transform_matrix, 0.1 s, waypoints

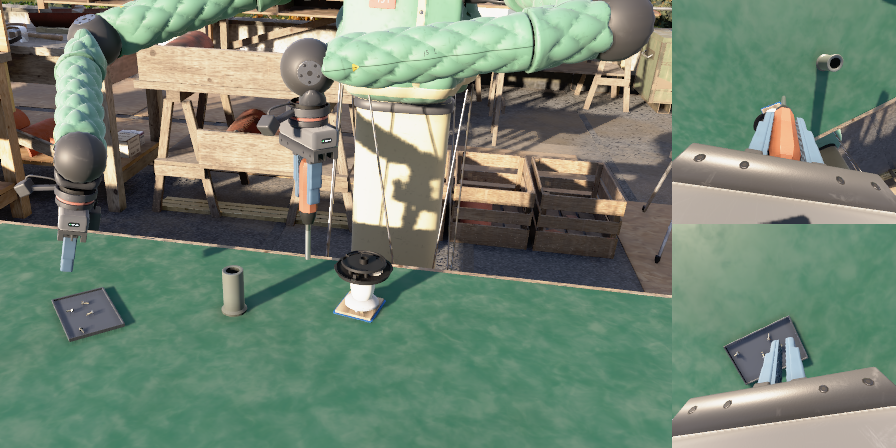R 819 -523 90, 8 -23 -97, -86 -51 5, 7. L 775 -84 256, 0 0 -100, -72 -70 0, 29. Base. Camera 1753 144 668, -89 -16 -42, -19 98 3
right matrix: 0.509 -0.857 0.080 0.819 -0.828 -0.513 -0.228 -0.523 0.237 0.050 -0.970 0.090; gripper: 0.007
left matrix: 0.695 -0.719 0.005 0.775 -0.719 -0.695 -0.001 -0.084 0.004 -0.003 -1.000 0.256; gripper: 0.029
base: 0.000 0.000 0.000

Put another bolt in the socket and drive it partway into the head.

right matrix: 0.334 -0.938 0.091 0.849 -0.898 -0.346 -0.270 -0.522 0.285 0.009 -0.959 0.047; gripper: 0.009
left matrix: 0.876 -0.483 0.003 0.780 -0.483 -0.876 0.002 -0.024 0.002 -0.003 -1.000 0.264; gripper: 0.000
base: 0.000 -0.001 0.000
